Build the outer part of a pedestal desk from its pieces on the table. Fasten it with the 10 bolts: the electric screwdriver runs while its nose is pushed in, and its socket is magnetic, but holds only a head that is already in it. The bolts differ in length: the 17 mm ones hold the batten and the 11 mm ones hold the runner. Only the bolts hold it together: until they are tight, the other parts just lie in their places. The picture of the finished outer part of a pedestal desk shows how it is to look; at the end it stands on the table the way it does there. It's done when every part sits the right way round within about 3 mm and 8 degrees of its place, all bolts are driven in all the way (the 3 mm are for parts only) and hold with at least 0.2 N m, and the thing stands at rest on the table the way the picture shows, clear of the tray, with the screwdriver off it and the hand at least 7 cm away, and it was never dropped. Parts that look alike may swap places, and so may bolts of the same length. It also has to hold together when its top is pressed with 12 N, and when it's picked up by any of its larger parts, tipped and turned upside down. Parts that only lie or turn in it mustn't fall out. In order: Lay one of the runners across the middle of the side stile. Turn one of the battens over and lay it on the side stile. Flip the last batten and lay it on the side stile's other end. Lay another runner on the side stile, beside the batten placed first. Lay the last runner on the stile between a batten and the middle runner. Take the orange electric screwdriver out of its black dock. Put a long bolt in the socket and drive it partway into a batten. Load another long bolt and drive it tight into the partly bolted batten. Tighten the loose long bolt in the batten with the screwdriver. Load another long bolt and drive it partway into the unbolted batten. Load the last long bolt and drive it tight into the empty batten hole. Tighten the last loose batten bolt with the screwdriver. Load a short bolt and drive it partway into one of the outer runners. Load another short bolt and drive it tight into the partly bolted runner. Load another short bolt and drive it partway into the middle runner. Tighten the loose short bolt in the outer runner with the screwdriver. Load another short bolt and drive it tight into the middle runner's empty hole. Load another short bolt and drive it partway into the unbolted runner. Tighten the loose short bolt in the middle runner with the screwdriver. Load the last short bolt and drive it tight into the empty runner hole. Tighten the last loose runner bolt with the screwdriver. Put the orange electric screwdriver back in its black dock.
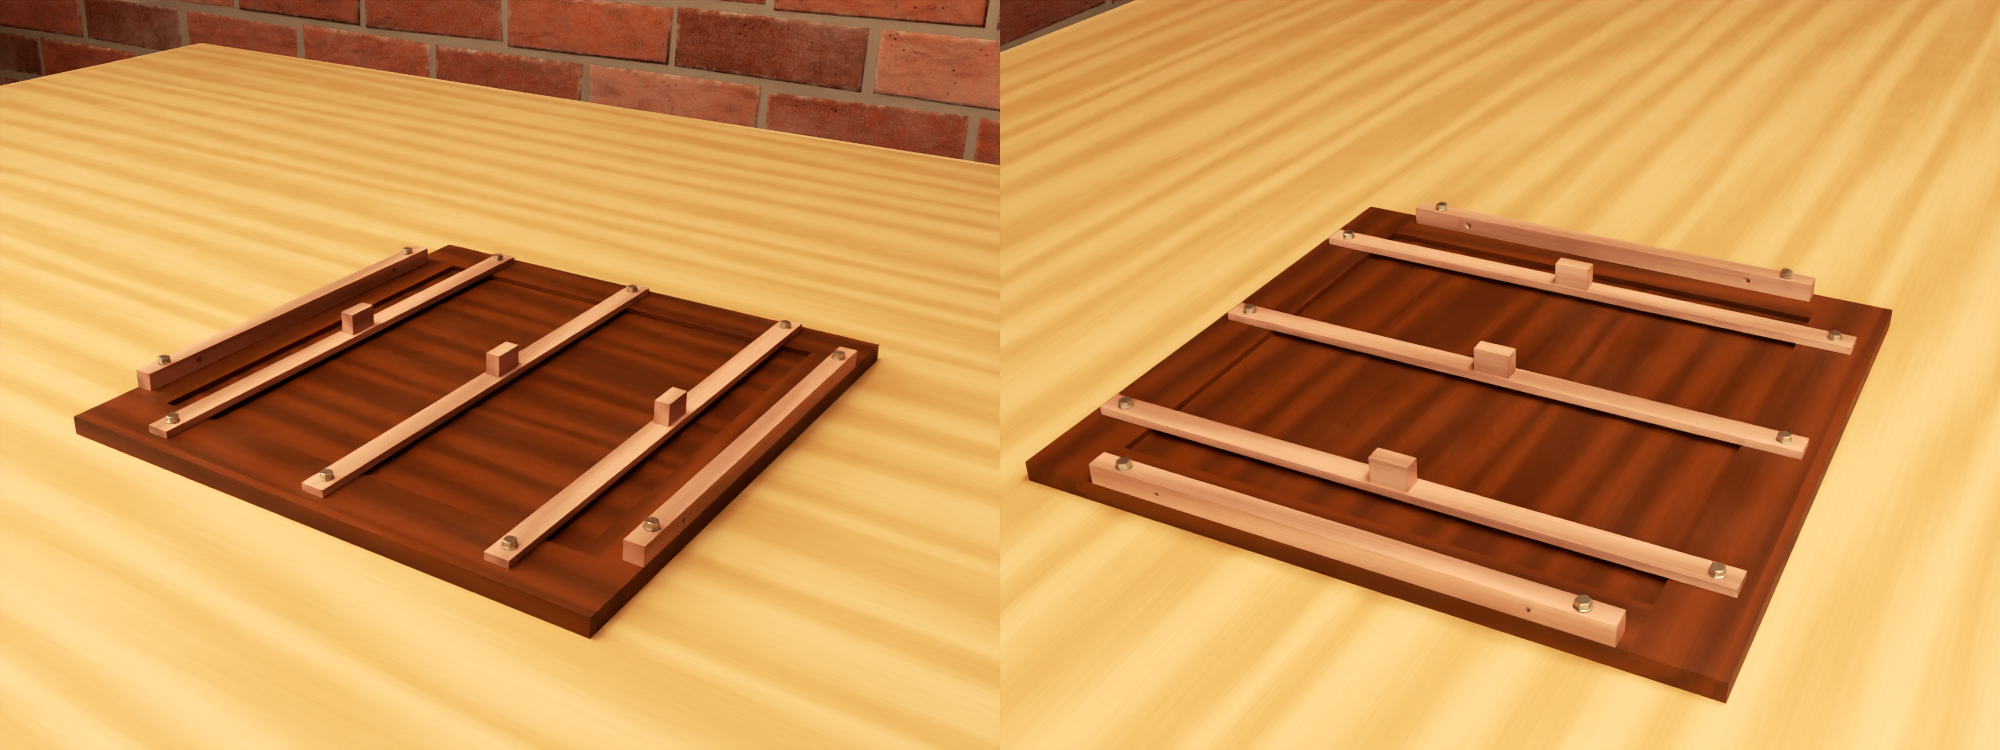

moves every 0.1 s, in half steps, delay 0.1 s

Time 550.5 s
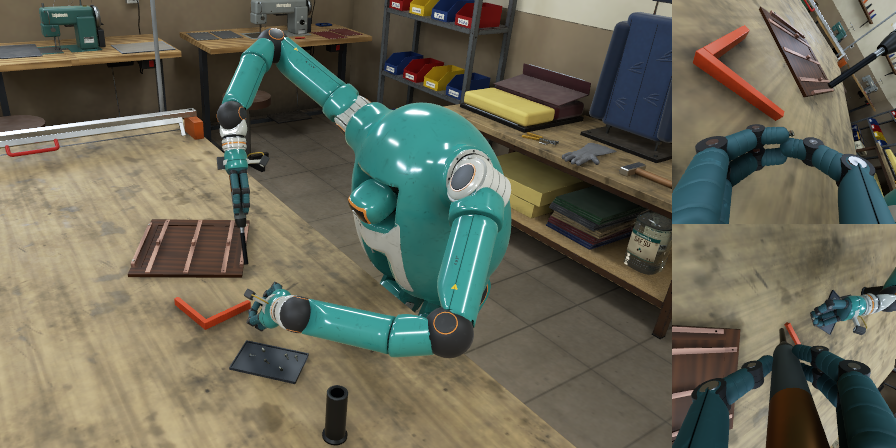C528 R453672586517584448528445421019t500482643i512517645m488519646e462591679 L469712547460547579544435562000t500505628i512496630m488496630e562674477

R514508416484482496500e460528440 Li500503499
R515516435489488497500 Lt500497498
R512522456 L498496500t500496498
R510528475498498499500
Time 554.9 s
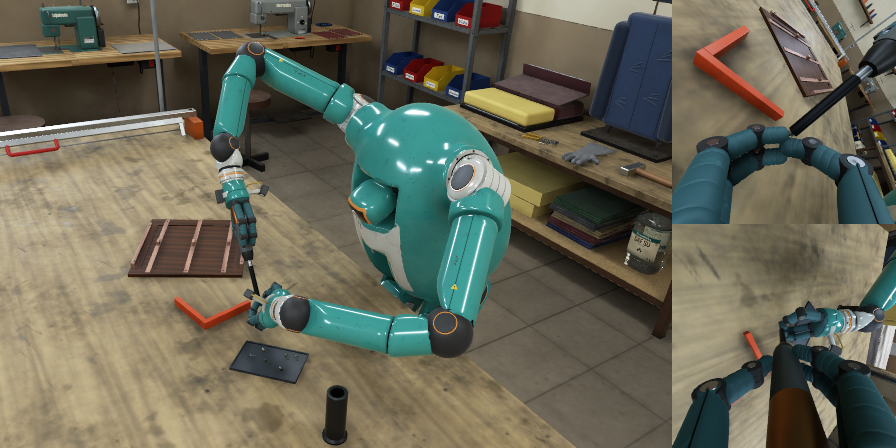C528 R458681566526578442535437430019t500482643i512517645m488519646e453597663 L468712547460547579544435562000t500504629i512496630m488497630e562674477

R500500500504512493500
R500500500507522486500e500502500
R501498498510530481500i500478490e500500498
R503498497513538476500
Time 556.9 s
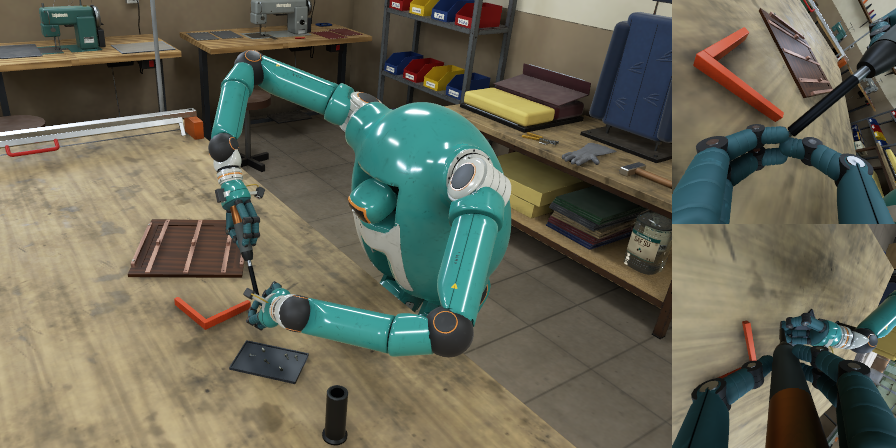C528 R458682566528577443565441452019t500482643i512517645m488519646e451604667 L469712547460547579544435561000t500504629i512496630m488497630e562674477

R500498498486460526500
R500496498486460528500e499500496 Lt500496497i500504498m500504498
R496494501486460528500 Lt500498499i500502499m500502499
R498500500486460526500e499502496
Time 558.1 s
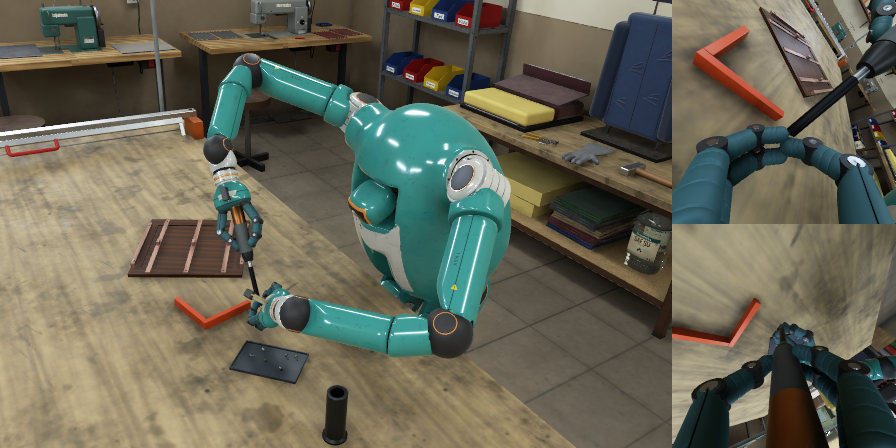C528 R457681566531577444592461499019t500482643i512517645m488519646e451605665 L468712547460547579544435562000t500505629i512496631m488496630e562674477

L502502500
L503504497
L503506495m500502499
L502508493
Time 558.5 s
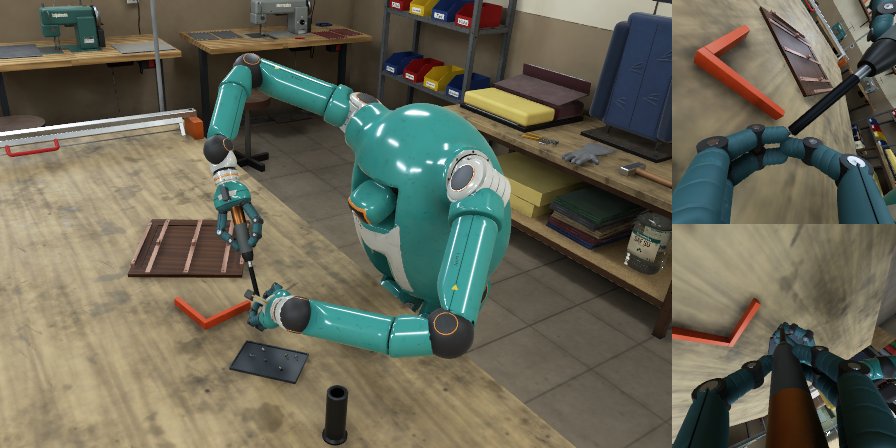C528 R457681566531577444592461499019t500482643i512517645m488519646e451605665 L469712547460547579544435562000t500505630i512496631m488497631e562674477

L504510493
L504514491
L505516488m500501499
L504512493t500500499i500500499m500500499
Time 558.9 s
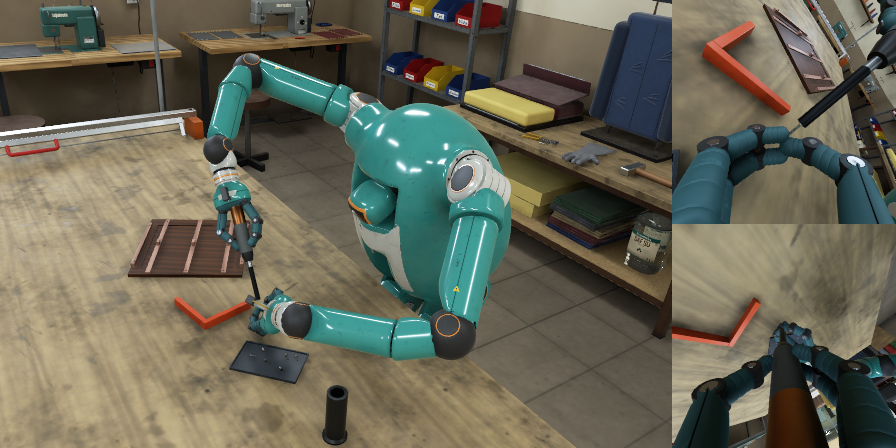C528 R457681566531577444592461498019t500482643i512517645m488519646e451605665 L470715545460547579544435562000t500504629i512497630m488497631e564675477

L503508495i500499500
hold
Lt500499500i500501500
Lt500498500i500501500m500501500
hold
Lt500499500
Li500499500
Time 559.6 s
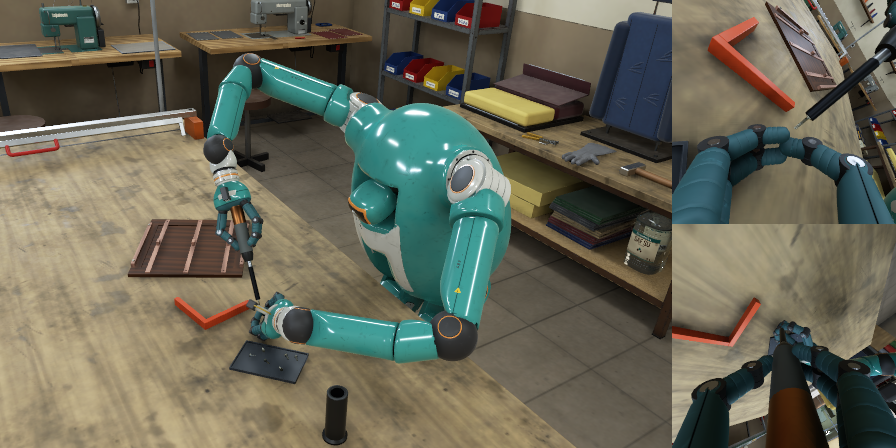C528 R457681566531577444592461498019t500482643i512517645m488519646e451605665 L470716544460547579544435562000t500504629i512497630m488496631e564676477

hold
hold
Li500501500
Li500501500
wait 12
R498494509502504501500 L502500491493498496500
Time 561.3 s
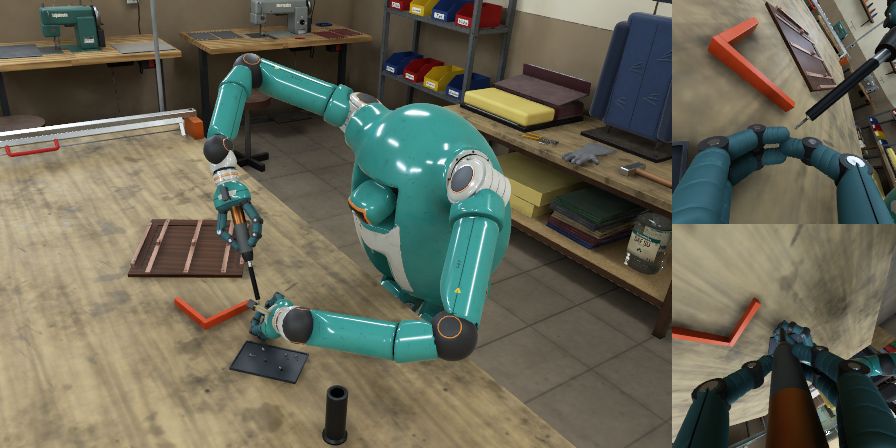C528 R457681566531577444592461498019t500482643i512517645m488519646e451605665 L470716544460547579544435562000t500504629i512497630m488496631e564676477

R495490520507512502500 L507498480483498488500
R491482539516530504500 L511496462470498479500t500501500i500499500m500500499
R490478558524548506500 L515498443455496470500t500503500i500497500m500498500
R490478568530560505500e540432529 L516496434446494466500t500506500i500493500m500494500
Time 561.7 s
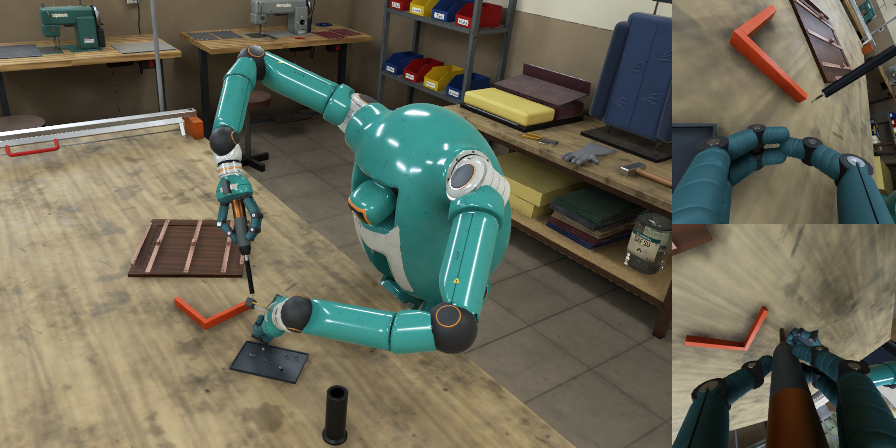C528 R455678574517584448591466474019t500482643i512517645m488519646e455597671 L473717536467569565533444576000t500505630i512496630m488495630e560663471

R489484571535566500500 L518494434444492467500t500506500
R489488571536568497500 L516494434444492467500t500502500i500497500m500498500
R487494580539576492500 L518498434442494465500t500503500i500497500m500497500
R481490587543584489500 L517494430440494468500
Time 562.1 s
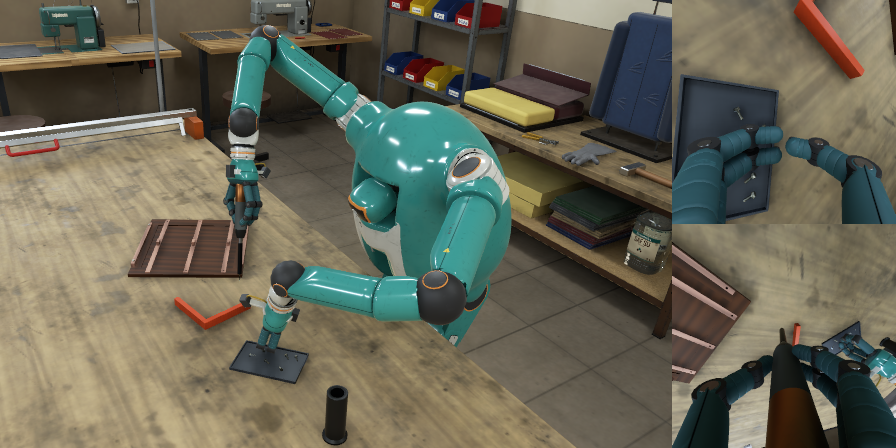C528 R453676588498594465569476431019t500482643i512517645m488519646e461588674 L477717522483593533519470593002t500510630i512491630m488491631e553650469

R481494581540576486500 L514494441450494473500
R485500565531562484500m500476489 L511496460465496482500
R492506541520540489500 L507498480481498490500
R497506519509520496500 L502498493493500496500
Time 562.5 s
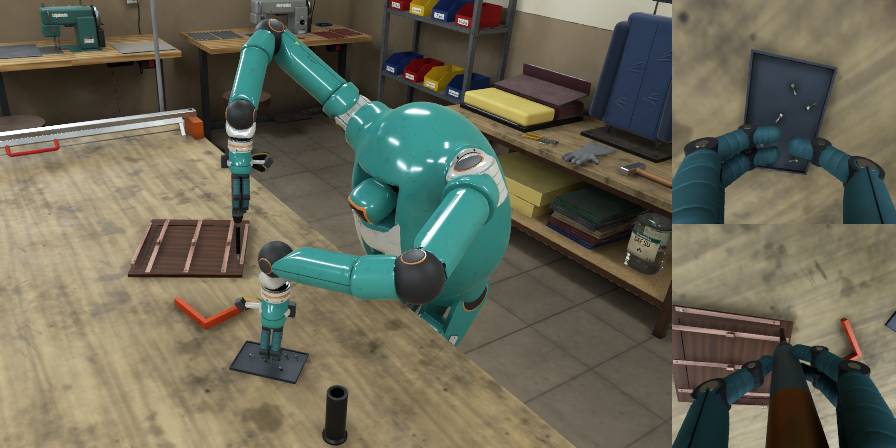C528 R449676605497600492523493403019t500482643i512517645m488519646e464584675 L480716510499600501513499599006t500512630i512489630m488489631e544641472

R498504507503508497500
hold
hold
hold
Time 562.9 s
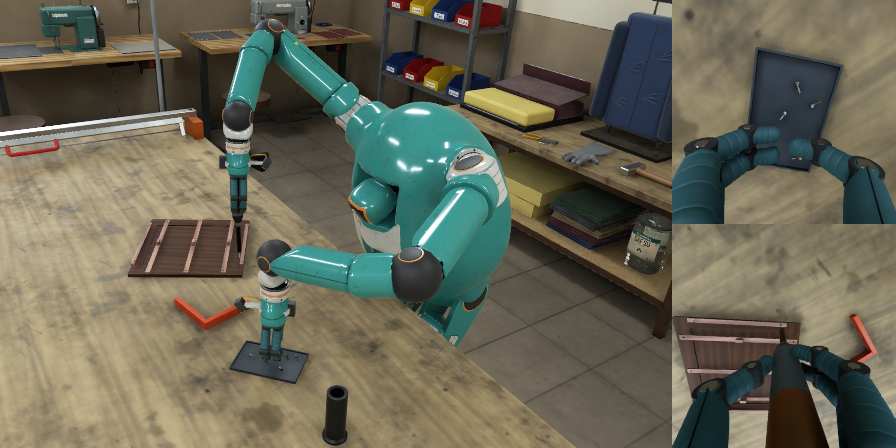C528 R448677606498600495517495402019t500482643i512517645m488519646e464584674 L480715509500600500513500599006t500512630i512489630m488489631e543641472

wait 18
R505502503
R509506504
R509508502
R504508499
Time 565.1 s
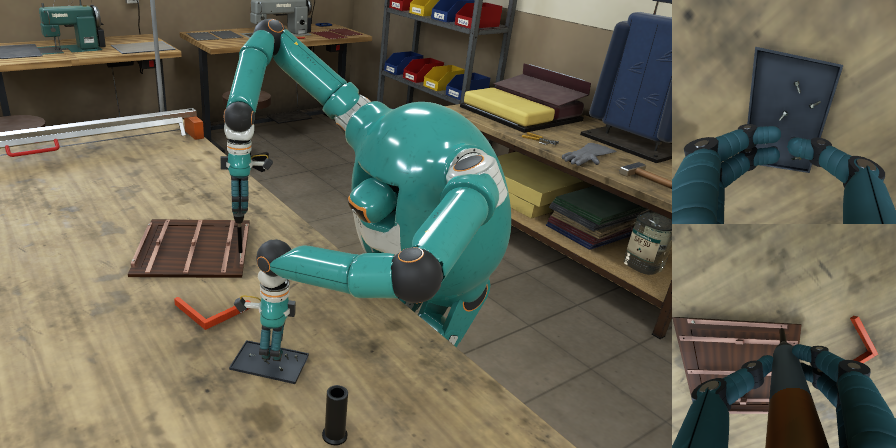C528 R450678607498600495517495402019t500482643i512517645m488519646e464584674 L480715510500600500513500599006t500512630i512489630m488489631e543641472

R500504500
hold
hold
hold
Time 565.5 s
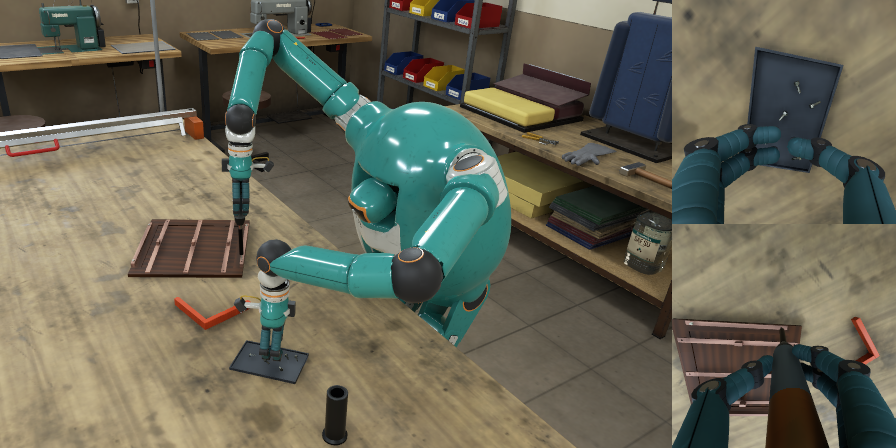C528 R450679607498600495517495402019t500482643i512517645m488519646e464584674 L480715510500600500513500599006t500512630i512489630m488489631e543641472

hold
hold
hold
hold
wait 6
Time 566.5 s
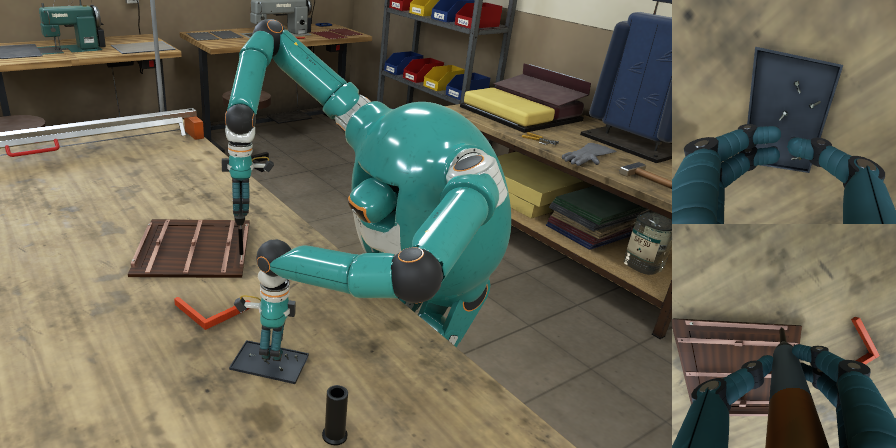C528 R450679607498600495517495402019t500482643i512517645m488519646e464584674 L480715510500600500513500599006t500512630i512489630m488489631e543641472

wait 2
R500502500
R500506500
R500506500
hold
R502502500
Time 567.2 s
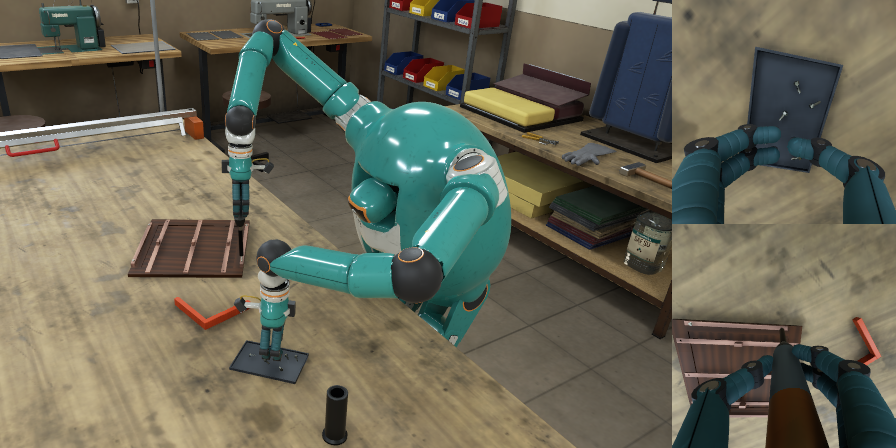C528 R450680607498600495517495402019t500482643i512517645m488519646e463584673 L480715509500600500513500599006t500512630i512489630m488489631e543641472

R502504500
Rt500527487
hold
hold
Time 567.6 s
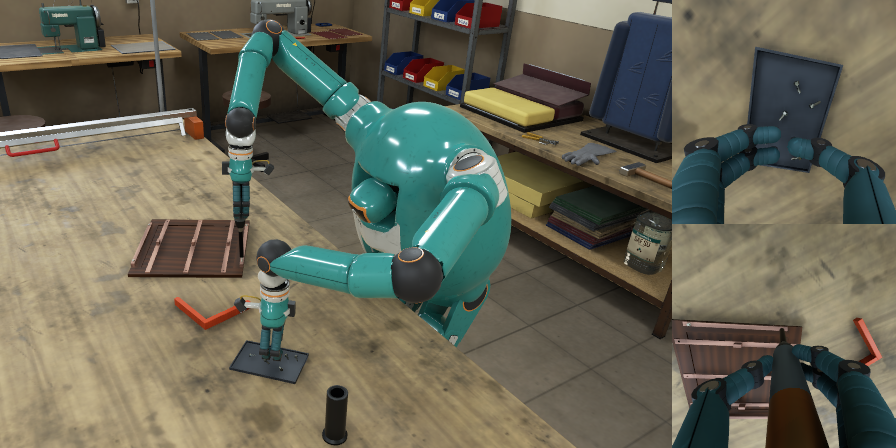C528 R450681607498600495517495402019t500482643i512517645m488519646e463584673 L480715510500600500513500599006t500512630i512489630m488489631e543641472

hold
hold
hold
R500500500
R500506502
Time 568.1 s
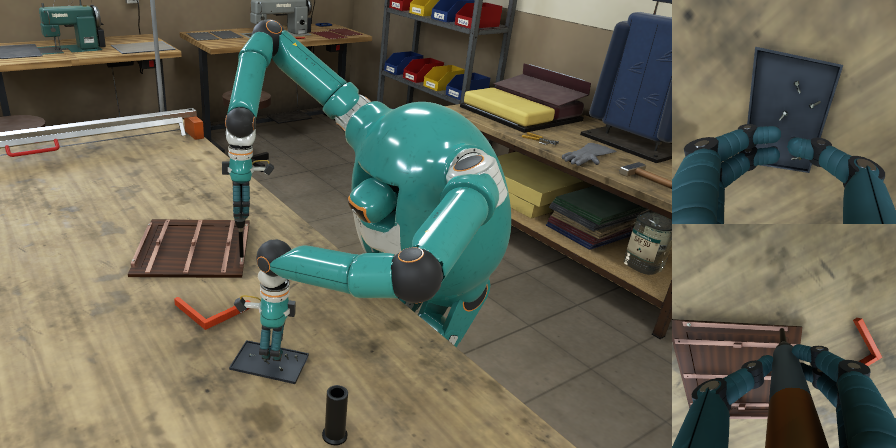C528 R450681607498600495517495402019t500482644i512516645m488519646e463584673 L480715510500600500513500599006t500512630i512489630m488489631e543641472

R500508502
R500508500
hold
hold
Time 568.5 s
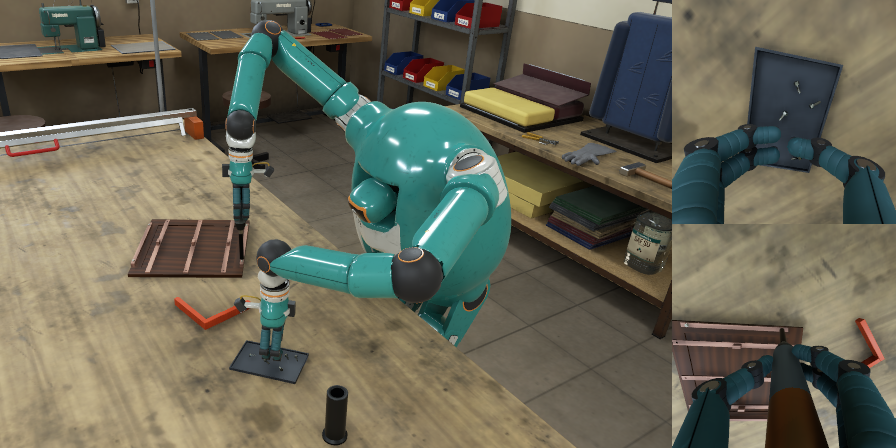C528 R450683607498600495517495402019t500482644i512516645m488519646e463584672 L480715509500600500513500599006t500512630i512489630m488489631e543641472

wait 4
R500500498
R497500497
R497500495
R499500496
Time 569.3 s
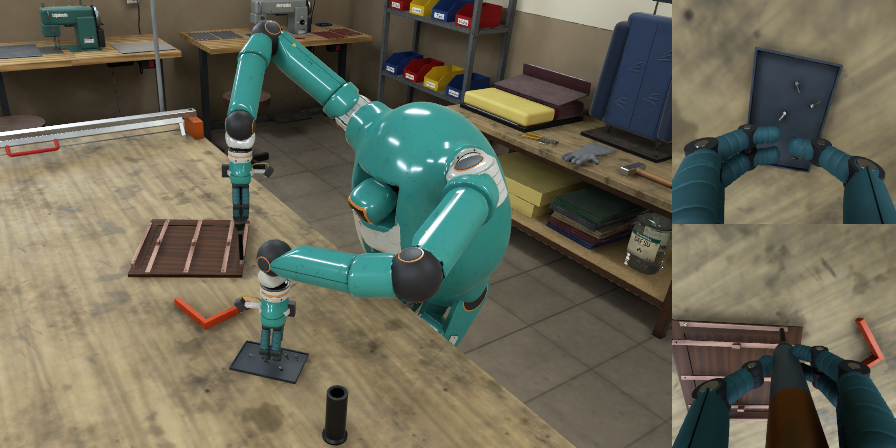C528 R450683606498600495517495402019t500482644i512516645m488519646e462584671 L480715510500600500513500599006t500512630i512489630m488489631e543641472

R504498499t500527486
R503498503
R500500506
R497500503
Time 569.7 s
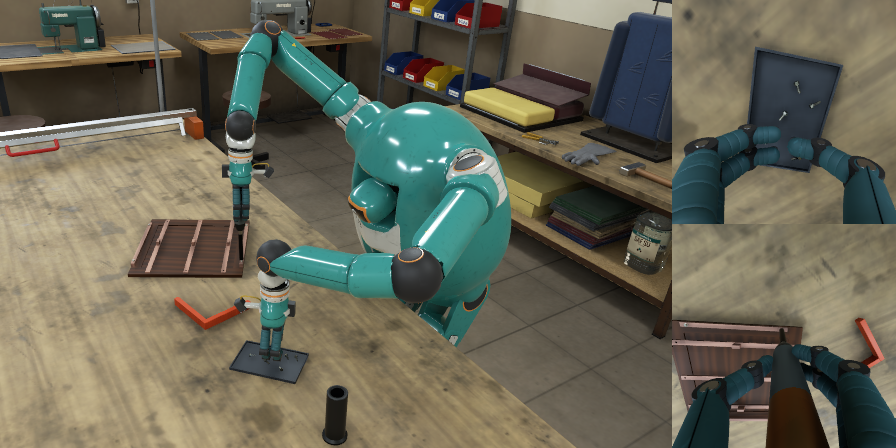C528 R450683606498600495517495402019t500482644i512516645m488519646e462584671 L480715510500600500513500599006t500512630i512489630m488489631e543641472

R496500499
R497500497
R501500496
R503500497
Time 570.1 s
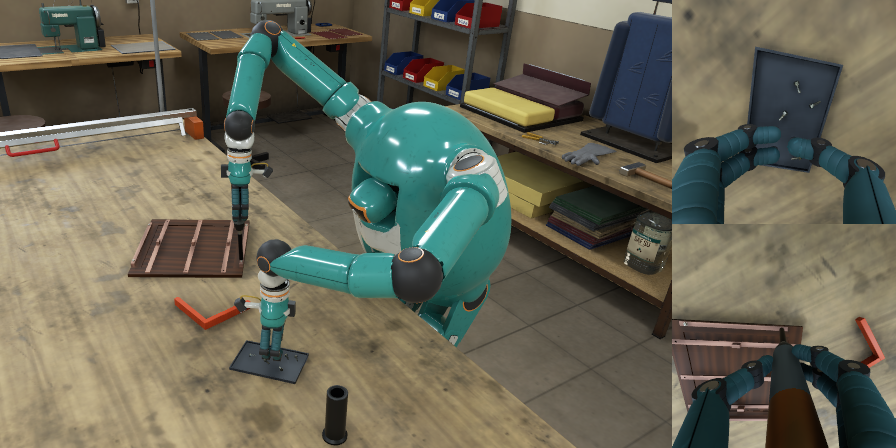C528 R449683606498600495517495402019t500482644i512516645m488519646e462584671 L480715510500600500513500599006t500512630i512489630m488489631e543641472

R504500499
R500500502
hold
hold
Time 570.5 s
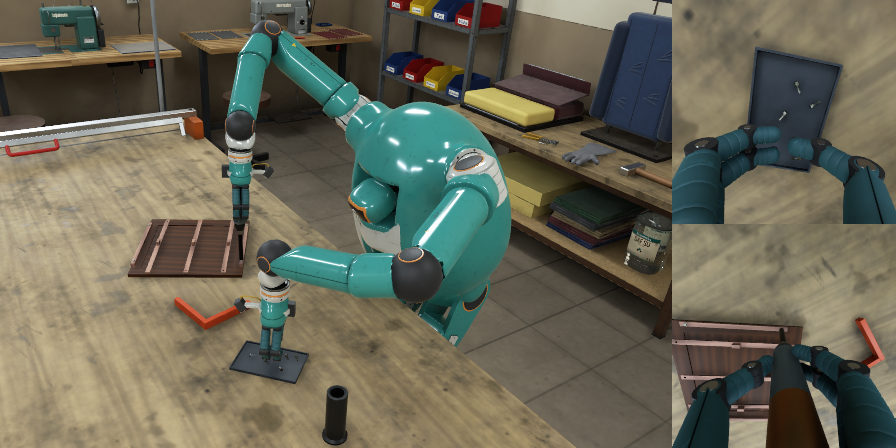C528 R450683606498600495517495402019t500482644i512516645m488519646e462584671 L480715510500600500513500599006t500512630i512489630m488489631e543641472

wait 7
R500502500
R500508500
R500514500
R500514500
R500514500
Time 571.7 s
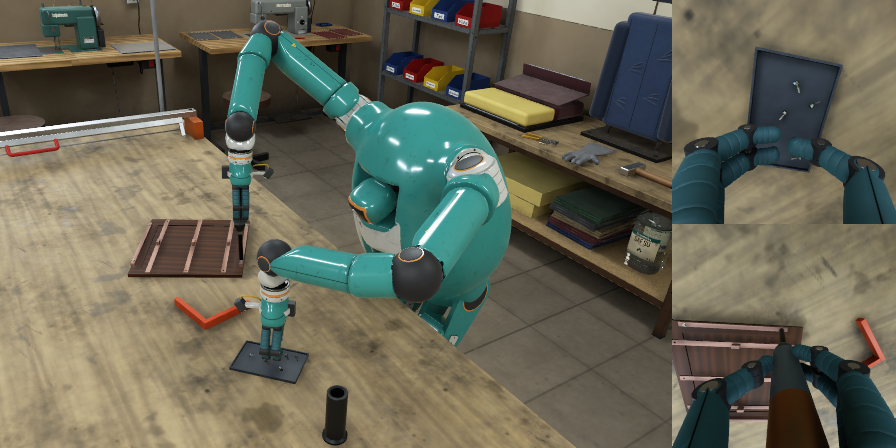C528 R450684606498600495517495402019t500482644i512516645m488519646e462584670 L480715510500600500513500599006t500512630i512489630m488489631e543641472

R500514502i500479491
R499518502
hold
R499518502t500528486m500477491
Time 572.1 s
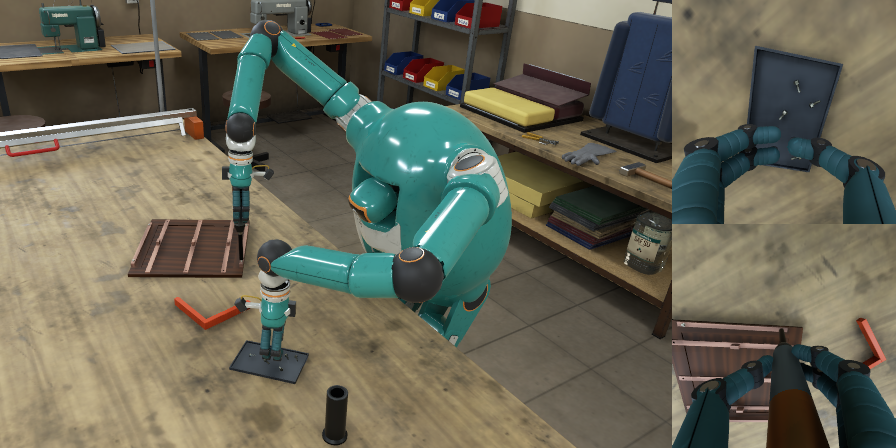C528 R450684606497600495518495402018t500482643i512516645m488519645e462584670 L480715510500600500513500599006t500512630i512489630m488489631e543641472

hold
hold
hold
hold
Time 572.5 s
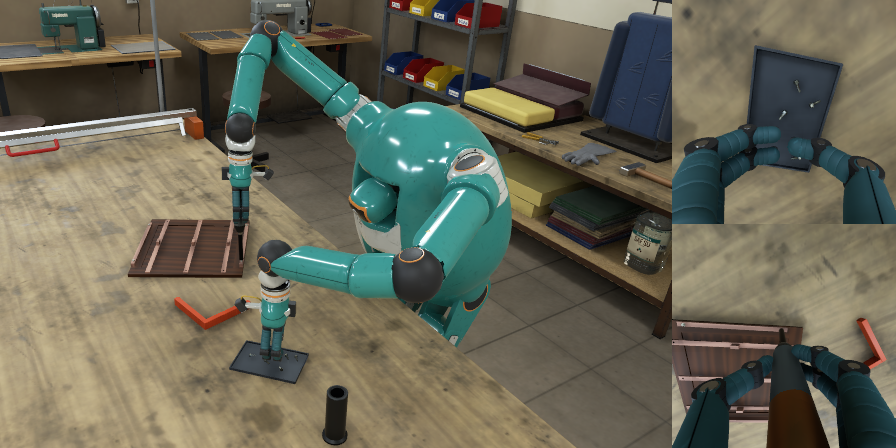C528 R450684606498600495518496402018t500482643i512516645m488519645e462584670 L480716510500600500513500599006t500512630i512489630m488489631e543641472

Re500498490
R500520502
hold
hold
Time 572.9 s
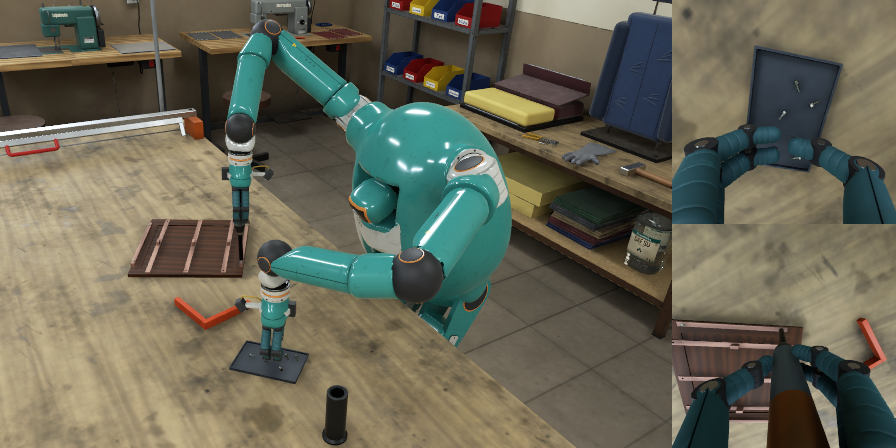C528 R450684606497600495518496402018t500482643i512516645m488519645e462583669 L480715510500600500513500599006t500512630i512489630m488489631e543641472

hold
hold
R499518504
hold
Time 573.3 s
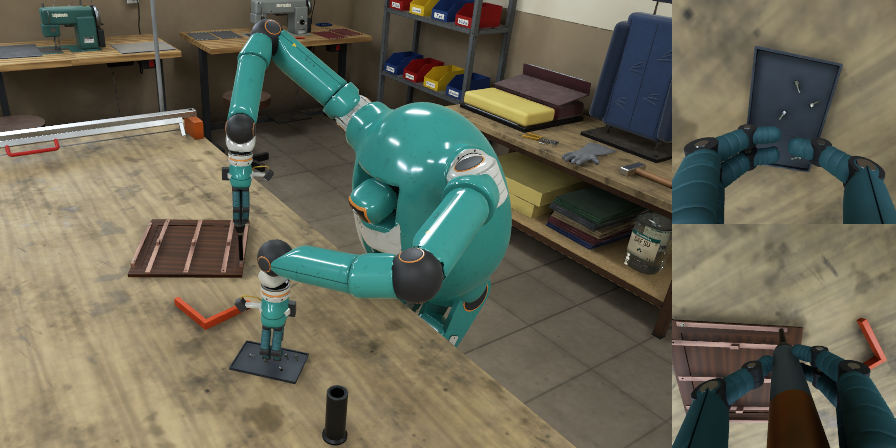C528 R450685606497600495518496402018t500482643i512516645m488519645e462583669 L480715510500600500513500599006t500512630i512489630m488489631e543641472

R499520502
hold
hold
hold
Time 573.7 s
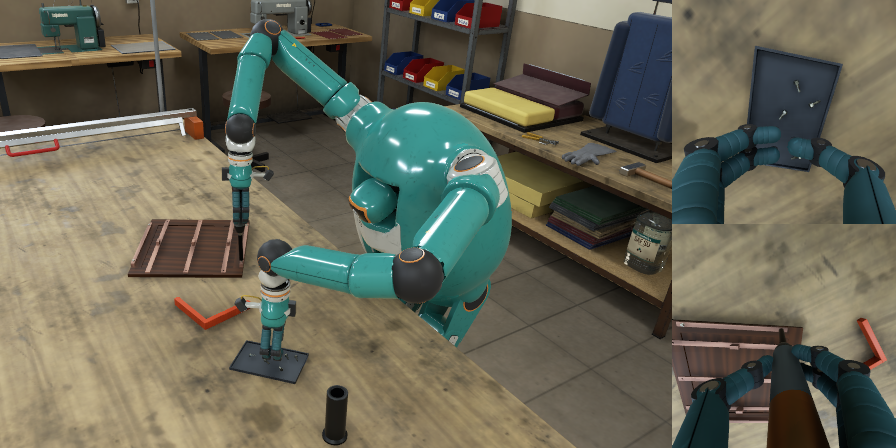C528 R450685606498600495518496402018t500482643i512516645m488519645e462583669 L480715510500600500513500599006t500512630i512489630m488489631e543641472

hold
hold
hold
hold
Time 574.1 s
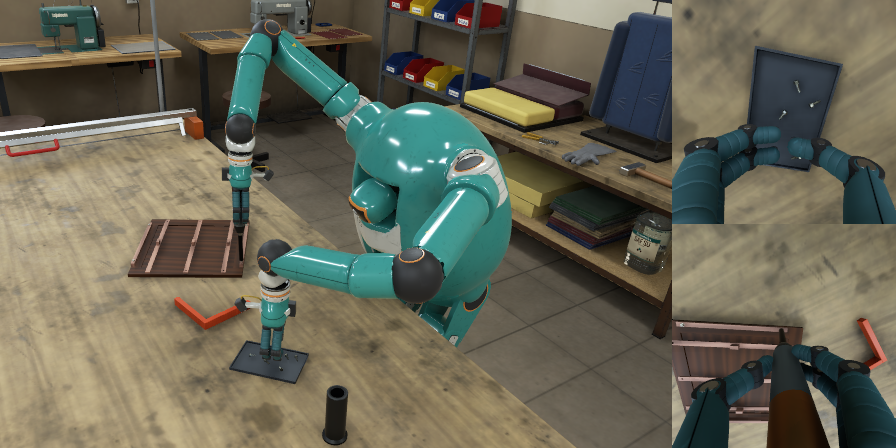C528 R450685606498600495518496402018t500482643i512516645m488519645e462583669 L480715510500600500513500599006t500512630i512489630m488489631e543641472

R499520502
hold
hold
hold
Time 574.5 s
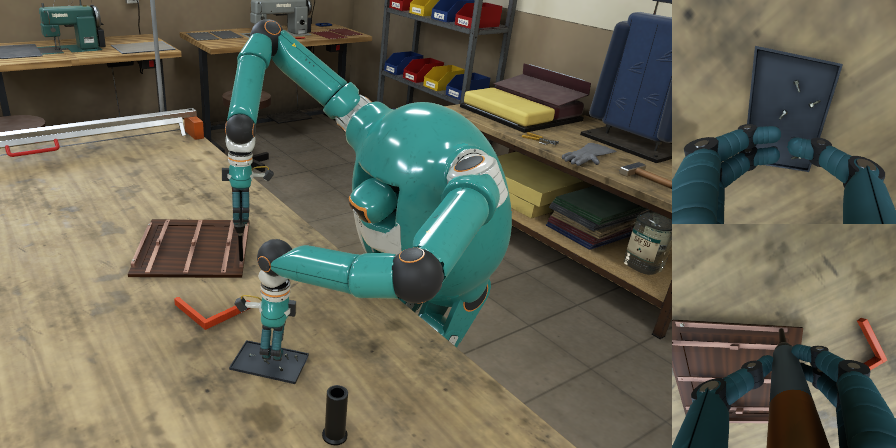C528 R450685606498600495518496402018t500482643i512516645m488519645e462583669 L480715510500600500513500599006t500512630i512489630m488489631e543641472

L496506499500498500500
R499520502 L495510497500496500500
L495512497500496500500
L496512499500496500500
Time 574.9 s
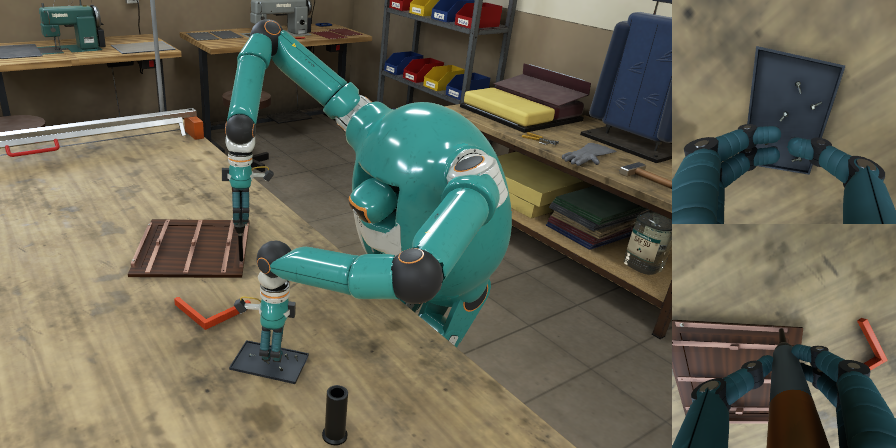C528 R450685606498600495518496402018t500482643i512516645m488519645e462583669 L480717509500600500511500599006t500512630i512489630m488489631e542642472

L496512499500496500500
L496512499500496500500
L493512498500494500500
R500520502 L493510498500494500500
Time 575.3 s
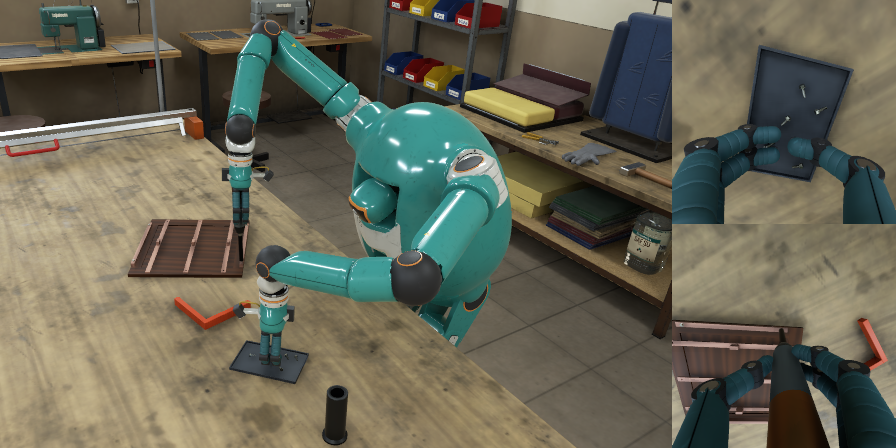C528 R450685606498600495518496402018t500482643i512516645m488519645e462583669 L479719509500600500508500600006t500512630i512489630m488489631e542643473

L493510498500496500500
R499520502 L495510497
L498510499
L498510500
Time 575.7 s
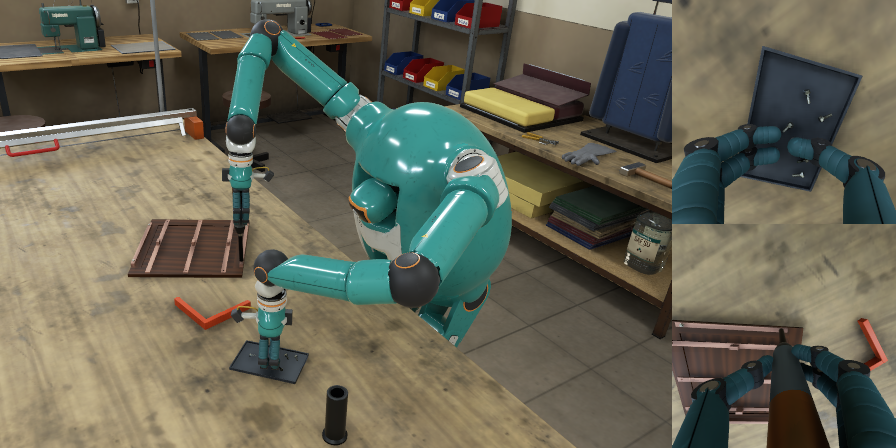C528 R450685606497600495518496402018t500482643i512516645m488519645e462583669 L478721508500600500505500600006t500512630i512489630m488489631e542644473

L496510501
L496508501
L498508500
R499520502
